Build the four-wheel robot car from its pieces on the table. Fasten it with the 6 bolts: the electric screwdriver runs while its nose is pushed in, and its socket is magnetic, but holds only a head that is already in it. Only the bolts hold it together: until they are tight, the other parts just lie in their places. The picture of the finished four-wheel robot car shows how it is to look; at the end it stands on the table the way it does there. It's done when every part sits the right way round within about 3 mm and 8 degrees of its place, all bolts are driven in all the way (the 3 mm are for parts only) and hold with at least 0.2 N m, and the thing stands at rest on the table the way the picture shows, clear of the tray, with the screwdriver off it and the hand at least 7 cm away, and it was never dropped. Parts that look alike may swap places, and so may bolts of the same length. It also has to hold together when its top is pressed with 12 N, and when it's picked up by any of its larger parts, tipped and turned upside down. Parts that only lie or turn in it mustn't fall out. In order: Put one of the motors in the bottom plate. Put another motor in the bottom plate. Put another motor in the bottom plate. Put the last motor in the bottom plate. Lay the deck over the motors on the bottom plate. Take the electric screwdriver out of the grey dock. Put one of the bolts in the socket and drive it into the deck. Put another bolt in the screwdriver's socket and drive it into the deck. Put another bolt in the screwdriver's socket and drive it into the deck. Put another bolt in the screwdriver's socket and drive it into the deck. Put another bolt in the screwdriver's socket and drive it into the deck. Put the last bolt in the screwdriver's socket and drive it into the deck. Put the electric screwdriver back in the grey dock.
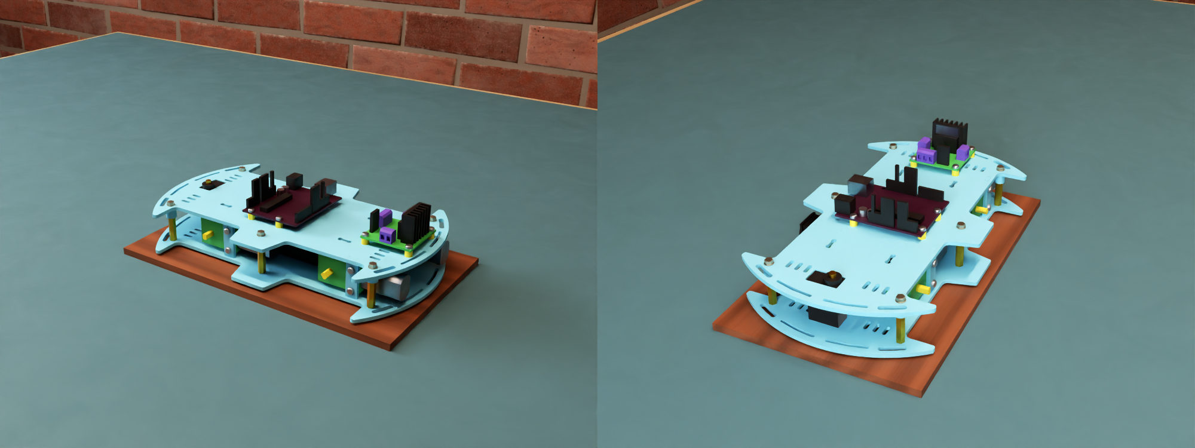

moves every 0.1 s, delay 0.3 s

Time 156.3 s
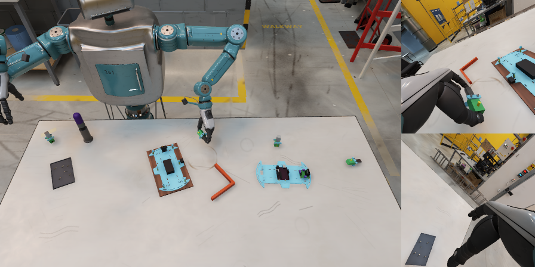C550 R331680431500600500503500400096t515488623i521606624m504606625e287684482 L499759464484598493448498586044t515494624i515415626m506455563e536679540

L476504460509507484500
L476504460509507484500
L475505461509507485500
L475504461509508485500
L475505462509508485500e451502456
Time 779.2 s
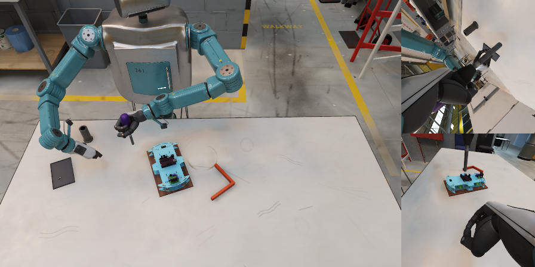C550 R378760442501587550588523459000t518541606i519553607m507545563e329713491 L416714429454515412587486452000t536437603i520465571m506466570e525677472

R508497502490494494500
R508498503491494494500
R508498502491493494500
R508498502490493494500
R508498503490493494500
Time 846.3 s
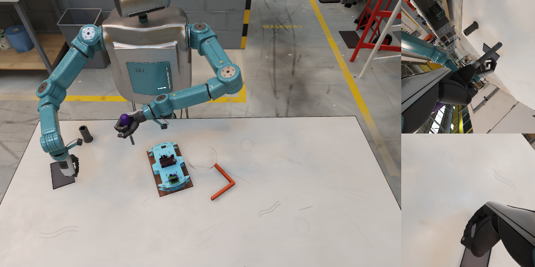C550 R360766427497579562501562421000t518541605i519554607m506545563e334708484 L416715428454516413587486452000t536438603i520465571m505466570e526679472

R508498502498489493500
R508498502498489493500
R507497503498489493500 Lm501491487
R507497503498489493500
R507498503498489493500
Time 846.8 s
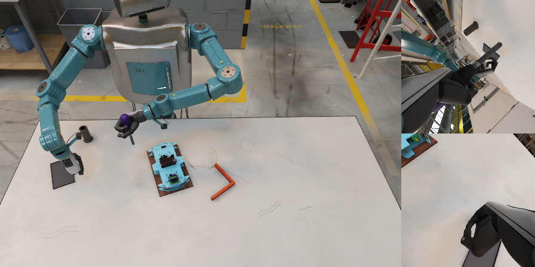C550 R364765429495581558527557423000t518541605i519554607m506545563e333709485 L416715428454516413587486452000t536437603i520465571m505466570e526679472

R507498502498489493500
R507498502498489494500 Li501489483
R508498502498489494500 Lm500491487
R508498502498489493500e499498500
R508498503498489493500
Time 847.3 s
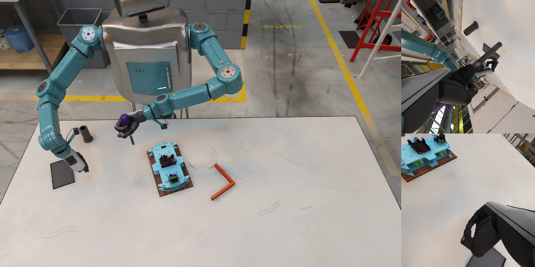C550 R368764430493584554549550429000t518541605i519554607m506545563e332710487 L416715428454516413587486452000t536437603i520465571m506466570e526679472

R508497503498489493500
R509498503498489493500i501495497 Lm500491487
R508498503498489494500
R507497503497489494500 Li502489484
R508497503497490493500
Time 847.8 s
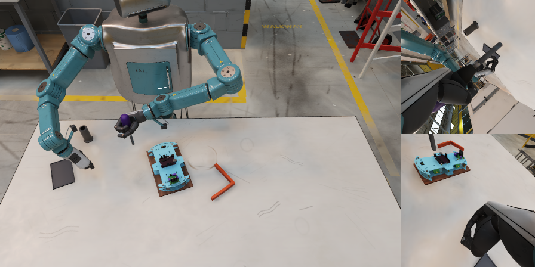C550 R372763431493587549569540439000t518541605i519554607m506545563e332710487 L416715428454516413587486452000t536437603i519465571m506466570e526679473

R509497503496490493500
R509498504495490494500
R509498504495490494500
R509497503494490494500 Lm499491487
R509497503494490493500
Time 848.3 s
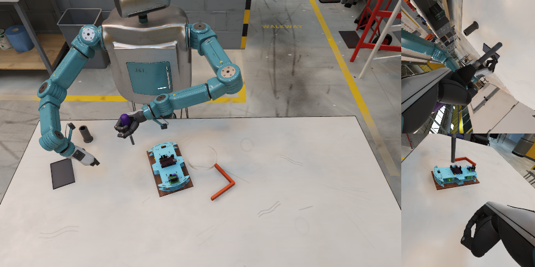C550 R376761432495590544582529451000t518541605i519554607m506545563e332711487 L416715428454516413587486452000t536437603i519465571m506466570e526679473

R508497504493491494500
R508498504492492494500
R508498504492492494500
R508498504492492494500
R508497504491493494500 Lm500491487
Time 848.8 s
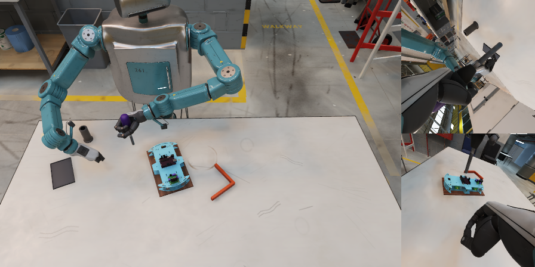C550 R382760434498595531593513465000t518541605i519554607m506545563e332713489 L416715428454516413587486452000t536437603i519465571m505466570e526679473

R507497504491493494500
R507497504491493494500
R508498504491493494500 Li503489484
R508498504491493494500 Lm501490487
R508498504491493494500
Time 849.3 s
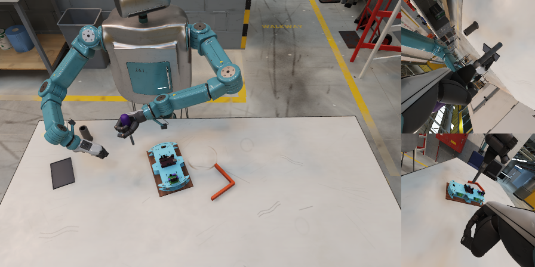C550 R385759435505598517597499477000t518541605i519554607m506545563e329715494 L416715428454516413587486452000t536437603i519465571m505466570e526679473

R508498504490493494500
R507498504490493494500
R507498504491493494500
R508498503491493494500
R508498504491493494500 Li502489484
